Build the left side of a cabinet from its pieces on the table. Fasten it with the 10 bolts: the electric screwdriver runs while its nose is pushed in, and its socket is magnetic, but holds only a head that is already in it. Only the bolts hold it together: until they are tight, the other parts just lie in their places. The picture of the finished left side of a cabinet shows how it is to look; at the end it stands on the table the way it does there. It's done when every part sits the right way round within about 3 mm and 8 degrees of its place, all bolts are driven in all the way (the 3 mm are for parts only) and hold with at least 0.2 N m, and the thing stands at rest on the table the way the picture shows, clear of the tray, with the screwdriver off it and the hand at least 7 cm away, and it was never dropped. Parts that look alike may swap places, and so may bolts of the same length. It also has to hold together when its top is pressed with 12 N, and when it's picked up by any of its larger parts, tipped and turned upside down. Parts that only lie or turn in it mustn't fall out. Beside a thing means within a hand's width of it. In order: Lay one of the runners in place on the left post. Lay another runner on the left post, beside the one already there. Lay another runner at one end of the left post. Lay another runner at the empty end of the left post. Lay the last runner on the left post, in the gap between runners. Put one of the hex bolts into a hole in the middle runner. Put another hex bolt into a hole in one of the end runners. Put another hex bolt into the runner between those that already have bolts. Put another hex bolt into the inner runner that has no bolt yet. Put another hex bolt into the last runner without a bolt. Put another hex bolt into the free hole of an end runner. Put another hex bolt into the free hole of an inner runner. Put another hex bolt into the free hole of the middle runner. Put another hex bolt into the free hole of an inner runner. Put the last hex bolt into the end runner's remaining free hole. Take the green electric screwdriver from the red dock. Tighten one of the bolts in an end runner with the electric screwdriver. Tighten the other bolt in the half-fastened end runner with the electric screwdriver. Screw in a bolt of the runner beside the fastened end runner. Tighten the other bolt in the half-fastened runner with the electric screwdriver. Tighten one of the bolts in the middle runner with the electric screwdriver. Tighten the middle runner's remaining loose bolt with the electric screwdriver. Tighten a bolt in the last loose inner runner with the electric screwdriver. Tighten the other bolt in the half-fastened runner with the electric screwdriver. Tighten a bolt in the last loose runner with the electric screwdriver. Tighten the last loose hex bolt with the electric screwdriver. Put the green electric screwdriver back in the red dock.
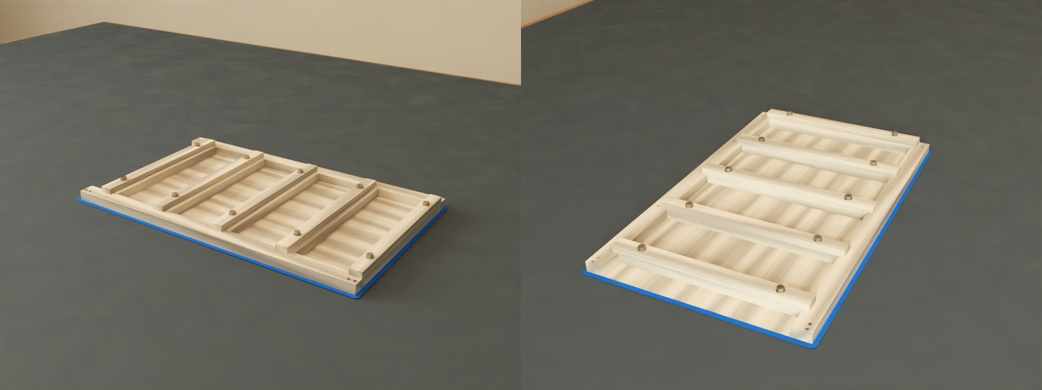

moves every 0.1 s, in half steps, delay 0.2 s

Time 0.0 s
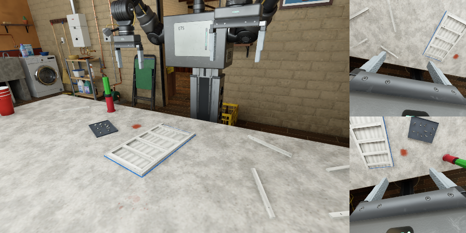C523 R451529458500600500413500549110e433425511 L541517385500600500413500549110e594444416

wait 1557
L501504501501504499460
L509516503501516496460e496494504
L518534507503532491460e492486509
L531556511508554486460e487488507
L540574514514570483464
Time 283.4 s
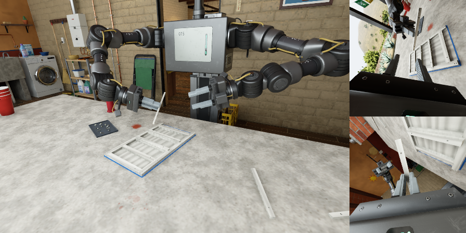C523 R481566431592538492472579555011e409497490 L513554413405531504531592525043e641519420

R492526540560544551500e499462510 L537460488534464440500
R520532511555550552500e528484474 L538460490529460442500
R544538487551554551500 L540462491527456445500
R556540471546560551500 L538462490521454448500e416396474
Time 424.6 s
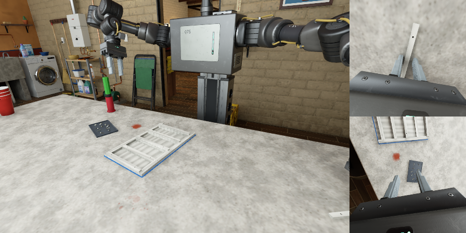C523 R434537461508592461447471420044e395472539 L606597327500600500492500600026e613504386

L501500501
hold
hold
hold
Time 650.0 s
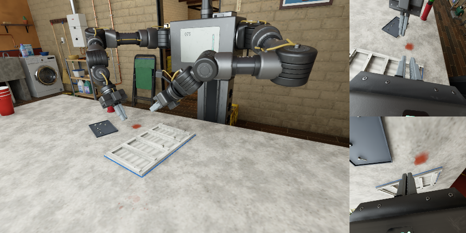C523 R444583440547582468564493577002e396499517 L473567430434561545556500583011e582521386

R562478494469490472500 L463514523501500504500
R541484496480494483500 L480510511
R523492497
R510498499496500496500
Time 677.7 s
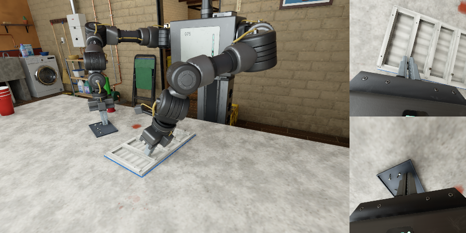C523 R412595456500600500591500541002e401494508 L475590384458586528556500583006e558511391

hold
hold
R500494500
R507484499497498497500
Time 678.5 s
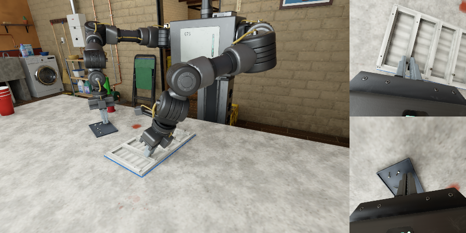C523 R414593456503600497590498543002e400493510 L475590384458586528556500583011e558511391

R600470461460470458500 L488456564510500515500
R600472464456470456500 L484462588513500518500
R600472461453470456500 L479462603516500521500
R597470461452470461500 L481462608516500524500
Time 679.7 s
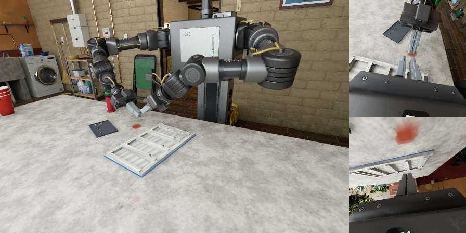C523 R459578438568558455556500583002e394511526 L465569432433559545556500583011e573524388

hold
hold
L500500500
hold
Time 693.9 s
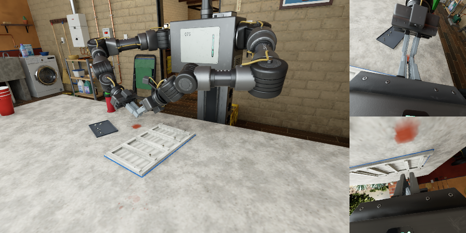C523 R459578438568557454556500583008e394512526 L459573439431555546556500583006e568530391

R500498500
R496494504 L503498497
R487490507503502500500 L506498491
R477488511513510496500 L508500472499498496500
R469490514525520491500 L507504448497494489500e504470490
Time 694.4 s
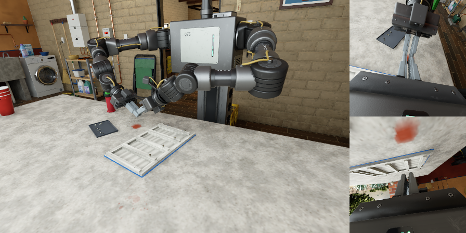C523 R459577439568557455556500583007e394512526 L460573438431555546556500583006e568530391

R465498513544532487500 L507508422496490484500
R462504510556544483500 L507512402493488482500
R463510509564554481500 L509516394491486480500
R466512509566560481500 L509514391491486477500
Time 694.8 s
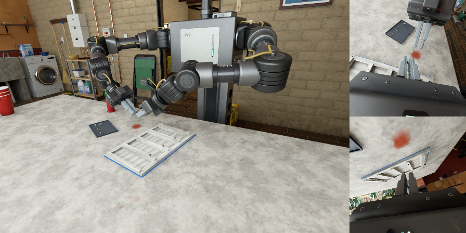C523 R453576441565562456568479570007e393509530 L461574427433561542552498586006e569525390

R466510509564562481500e501482490 L508516392490484479500
R466510509562564483500 L506516391490484479500
R465510510559564486500 L505518392490484482500
R466512512559566486500 L505516390490484482500
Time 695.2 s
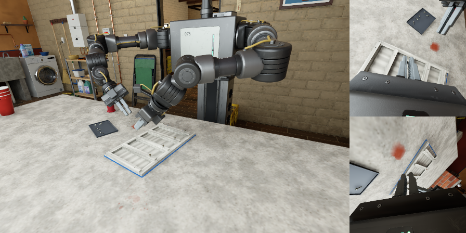C523 R445578443557572461582447521007e393507529 L462577405439573531542497590006e567518389

R465510510557570488500 L504516388490482482500
R465510510554572488500 L502518390490482482500
R462510510552574490500 L504524405490484485500
R462510510551574491500 L504526425490488487500
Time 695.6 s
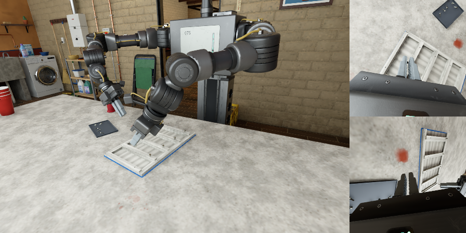C523 R439580445548582467572442461007e393505527 L463581383446582520532497595006e560512390

R466510509547576493500e504488482 L503524455493492493500
R468510507545576494500 L501520479e484506507
R466510509542578497500 L500512494499498499500
R462510510541580498500e506496483
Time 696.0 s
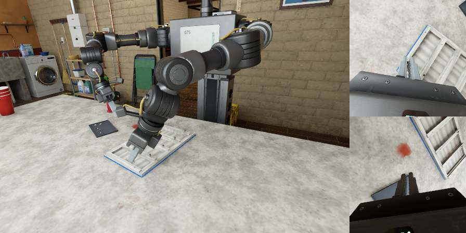C523 R431582447538589474534460415007e394503524 L464585369451586512524500597006e549510395

R462504507538582498500 L499496499
R465508510537582500500
R463506509534584503500
R462508510531584505500
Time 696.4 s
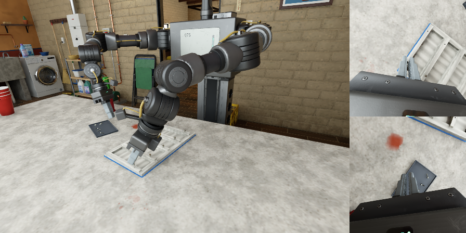C523 R424584449527594481481486403007e395503521 L464587369451587512524500597006e549511395

R463508509528584505500e508492480
R463508509525586506500e508480477 Le501496499
R463506509523586508500e510472476
R463504509520586511500e511472474
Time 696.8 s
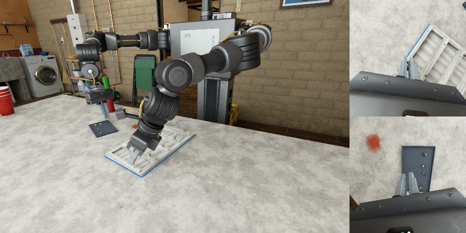C523 R416586451516598489430503429007e396502517 L464587369451587512524500597006e549512395

R465512513518584513500e513476473
R465510510516580513500
R472504506510564510500e510484482
R483506506507544507500e508486486
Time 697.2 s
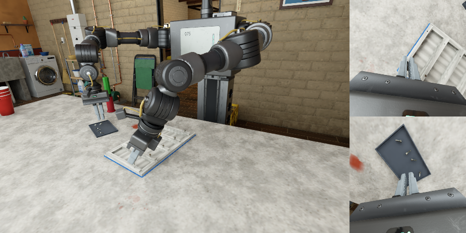C523 R409587453504600497402504480007e398497512 L464587369451586512524500597006e549510395

R492500503503524506500
R496498501
hold
hold
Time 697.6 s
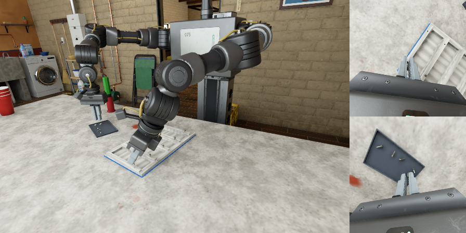C523 R406588454499600500400499508007e400495509 L464587369451587512524500597006e549511395

hold
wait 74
R501504499 L501502501
R503512500 L503506500499500496500
R503524500 L503510500497500494500
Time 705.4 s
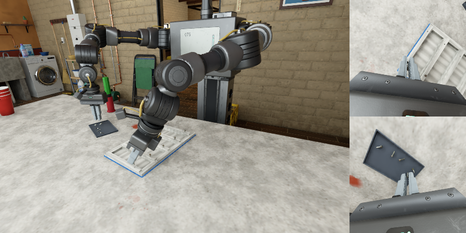C523 R406588454499600500400499508007e400495509 L464587369451586512524500597006e549510395

R501532501 L500508500
R500534503499500499500 L500508500
R501526501
R501516501 L500502500
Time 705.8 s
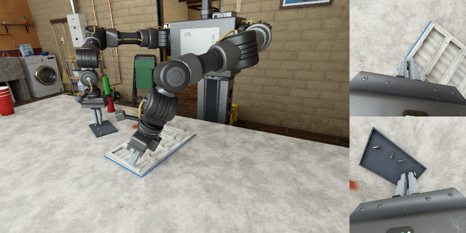C523 R406593454499600500400499508007e400498509 L464588369453588511524501597006e548511396

R501506499 L499502501
hold
L497502500
L499502499
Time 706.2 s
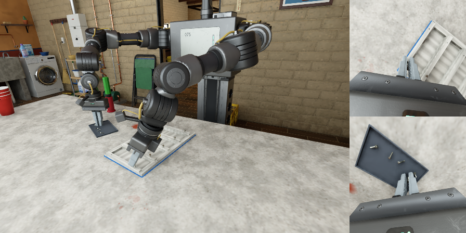C523 R406595454500600500400500508007e400500509 L464589369453588511524501597006e547511396

L500504500
L500506500
hold
hold
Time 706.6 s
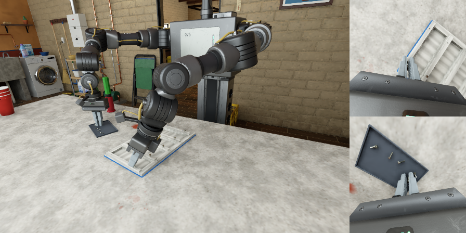C523 R406595454500600500400500508007e400500509 L464589369453588511524501597006e547511396

R500504500500502500493
hold
hold
hold
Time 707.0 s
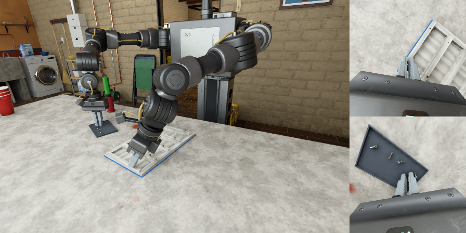C523 R406595454500600500400500508007e400500509 L464590369453588511524501597006e547512396

hold
hold
hold
hold
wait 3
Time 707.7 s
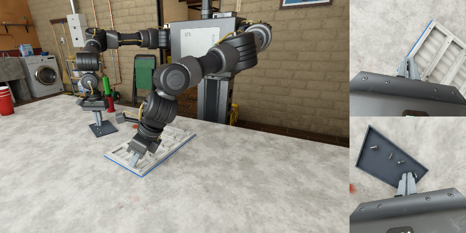C523 R406595454500600500400500509002e400500509 L464590369453588511524501597006e547512396

hold
hold
hold
hold
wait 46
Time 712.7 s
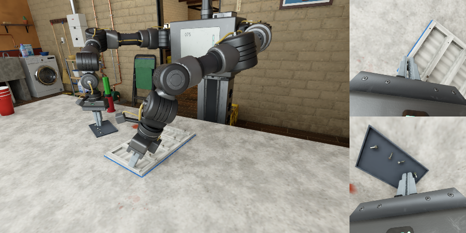C523 R406595454500600500400500509002e400500509 L464590369453588511524501597006e547512396

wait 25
L500502500
L500506500
L501506499499500499515
L500504500499500499505
L500502500500500500500
hold
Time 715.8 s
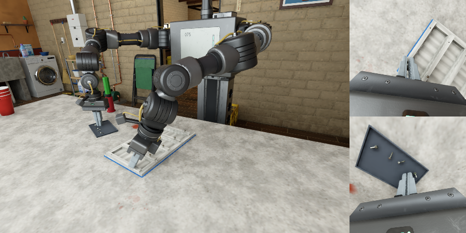C523 R406595454500600500400500509002e400500509 L464591369454588510524501597006e547512396

hold
hold
R500500500500498500500
R500492500
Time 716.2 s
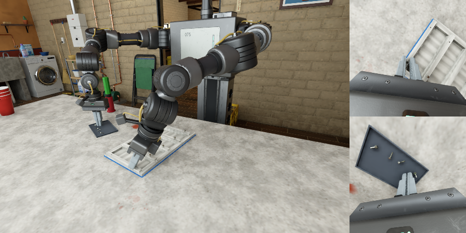C523 R406595454500600500400500509002e400500509 L464591369453588510524501597011e547512396

R503482500499490499500 L500496500
R508472497497476494500e499474507 L501488499
R517472497494456492500 L501478507
R524480496490434490500 L499466521503504503500
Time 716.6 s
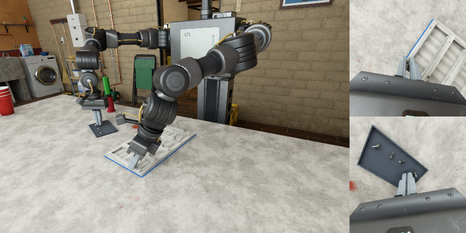C523 R406593454500600499400500504002e400499509 L464590369454588511524501597011e547512396

R528488494486422489500 L496462544504508507500
R530492496480414489500 L491466575509512511500
R533492496477414489500e489490526 L488470598509514514500
R533492496476414490500 L484468608510516515500
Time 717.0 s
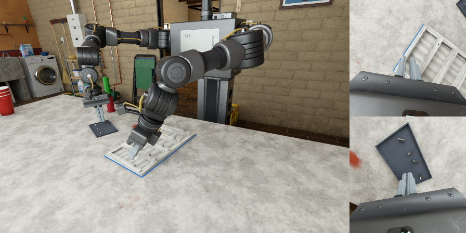C523 R411590453509599494409506459002e399495512 L464584375451586514527500596011e551510394

R531492494475414494500 L482468609510516518500
R531494494470414496500 L482474609511516520500
R532492493467416496500 L485474606511516520500
R532492493466416497500e494496520 L485474609511516520500
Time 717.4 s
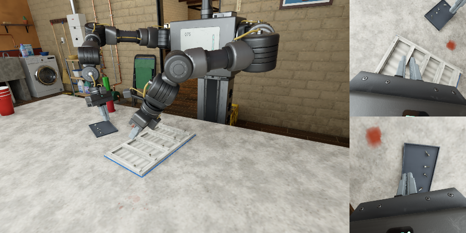C523 R418588452520597486449498414002e397494516 L460578396444579524537498593011e559512390

R533490496463418500500 L485474612510516521500e511528500
R531488494462418502500 L484474613510514521500
R532488493459420504500 L482470609507514521500
R531492494456422504500 L484476608509514520500
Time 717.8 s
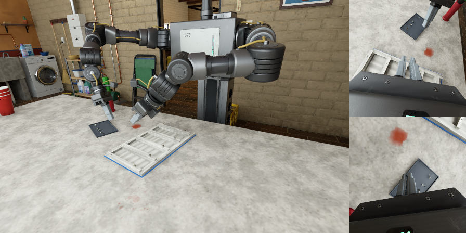C523 R424586451532592478504476403002e396493520 L457573418437569536547497588011e563518390

R530490496455424506500 L481482593507512518500
R530490496453424507500 L479496575506508514500
R531488494449426509500 L478504551503504508500
R532488493448426510500 L482508530501502504500
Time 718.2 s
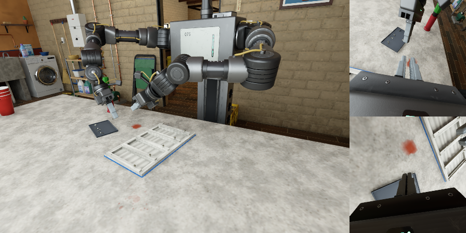C523 R430584449542586472553452430002e394493524 L454568438432558544555500584011e562524392

R532488493445428513500 L489508514
R531488494444430514500e494520517 L494506506
R531488494441432514500
R530488496441436514500
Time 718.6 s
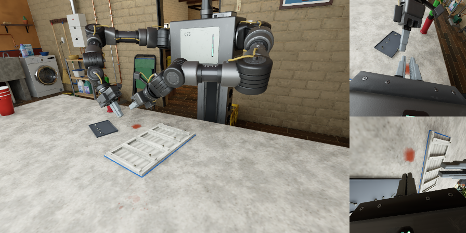C523 R436582448551579465580441485002e393495527 L451570444431556546556500583011e559528394

R531490497439436516500
R531490494435438517500
R531490494434442519500
R530488496436446519500e496524513
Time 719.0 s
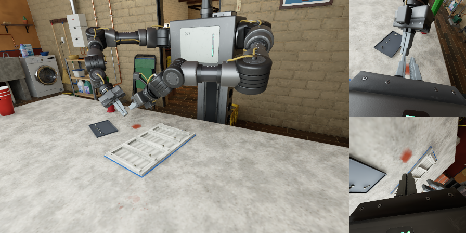C523 R442580447560569460579457544002e392498530 L450570444431556546556500583011e558528394

R525488497444454517500
R518492496459468513500
R510496496473482507500
hold
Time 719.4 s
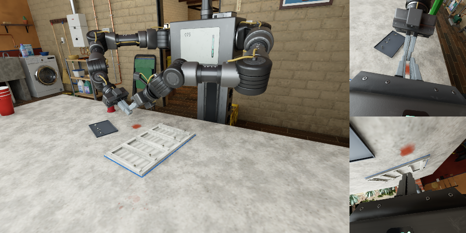C523 R448578445567559455560492580002e392502532 L450570444431556546556500583011e558528394

R501500501497498500500
hold
hold
hold
hold
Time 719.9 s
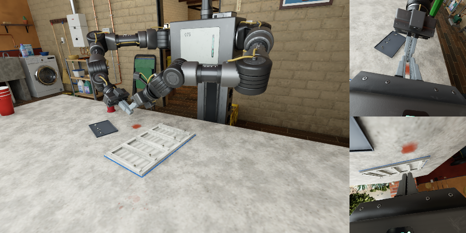C523 R449578445568557454556500583002e392503532 L450570444431556546556500583011e558528394

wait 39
L499504501
L496508504501500501500
L493512507
L492512506
L492508506500502500500
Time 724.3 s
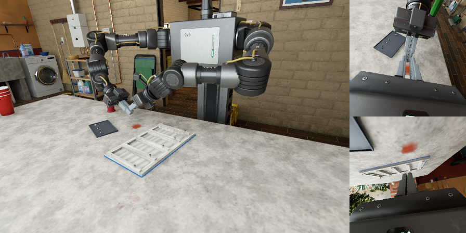C523 R449578445568557454556500583002e392503532 L450571445431556546556500583011e558529394

L496506504
L499502504
hold
hold
